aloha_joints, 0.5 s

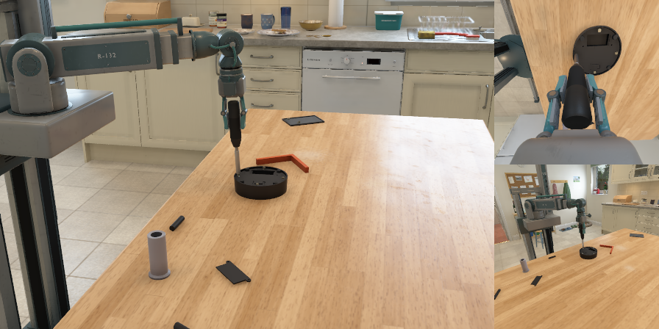R joints -28 92 23 23 -1 -89 -68, 510 237 202, 5 0 -100, 99 10 5, 32. Torso joints 685. Base. Camera 945 -1278 674, -24 90 -36, 97 25 -2
[-0.485, 1.599, 0.023, 0.023, -0.024, -1.557, -1.188, 0.34, 0.685, 0.000, 0.000, 0.000]

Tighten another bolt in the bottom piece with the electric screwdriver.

[-0.487, 1.589, 0.024, 0.024, -0.025, -1.548, -1.186, 0.01, 0.685, 0.000, 0.000, 0.000]
